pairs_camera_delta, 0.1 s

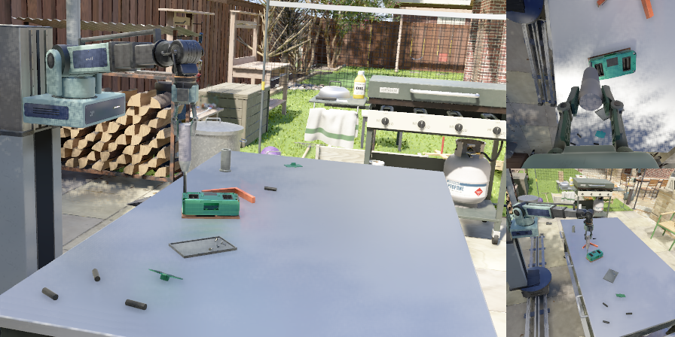R -202 -113 1794, -3 98 21, 100 4 -6, 37. Base. Camera 555, 5 -97 -23

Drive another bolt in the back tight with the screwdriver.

position x=+0 y=-2 z=+0 rotation rx=+0.2 ry=+0.0 rz=+0.2 grip=-36 | base forward=+0 left=+0 turn_left=+0.0
